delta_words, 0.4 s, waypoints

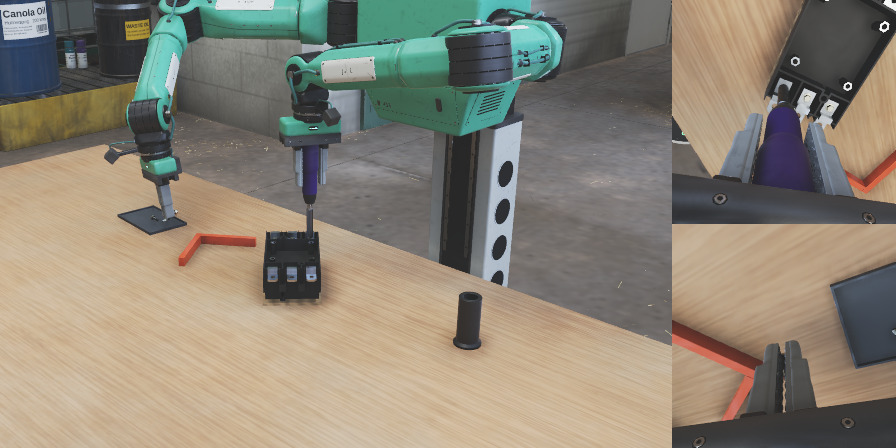R -356 655 1723, 15 99 -8, -48 14 87, 4. L -44 528 1579, 0 100 -1, -96 0 -30, 35. Camera 1479, 0 37 93, 100 -1 0

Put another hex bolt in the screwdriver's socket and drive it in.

R right 37 up 1 near 48 tipnear 1 cw 14 tipright 9 close 3 L down 1 near 3 tipaway 0 close 34
